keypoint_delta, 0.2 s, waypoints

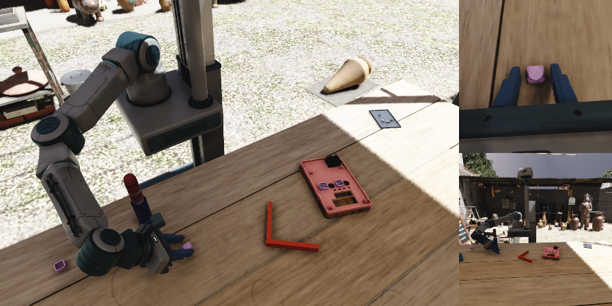R -130 664 353, 57 71 42, 60 0 -80, 37. Base. Camera 688, -1 69 72, 100 2 0

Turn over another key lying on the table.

R500505501512500484488501516 B500500500
